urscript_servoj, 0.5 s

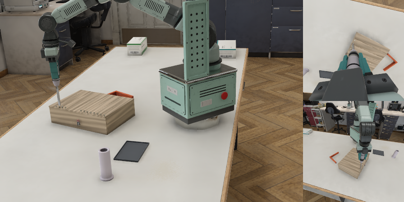R joints -52 54 13 62 -11 65 0, 328 503 237, 0 0 -100, 91 -42 0, 32. Camera -1368 1002 772, 81 -46 -37, -51 -86 -5
servoj([-0.9073, 0.9447, 0.2286, 1.0842, -0.1999, 1.1290, -0.0059])
rq_move(167)

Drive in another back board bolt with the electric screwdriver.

servoj([-0.9148, 0.9090, 0.2294, 1.1565, -0.1991, 1.0950, 0.0142])
rq_move(255)
